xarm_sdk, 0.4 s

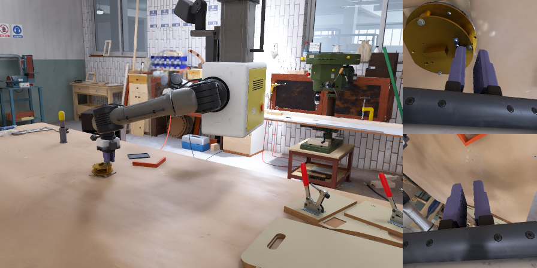R 489 -324 265, -7 59 -80, -34 -77 -54, 14. L 596 65 65, 0 0 -100, -33 -94 0, 14. Base. Camera -440 1363 557, 39 -90 -22, -92 -40 1
right.set_servo_cartesian([489.2, -324.1, 265.4, -146.0, 15.1, -14.1])
right.set_gripper_position(122)
left.set_servo_cartesian([596.2, 65.0, 65.3, -179.9, 0.1, -19.2])
left.set_gripper_position(131)
base.move(0.0, 0.0, 0.0)

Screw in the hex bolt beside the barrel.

right.set_servo_cartesian([489.2, -323.6, 265.6, -146.0, 15.1, -14.1])
left.set_servo_cartesian([596.5, 66.0, 65.3, -179.5, 0.2, -19.2])
left.set_gripper_position(90)
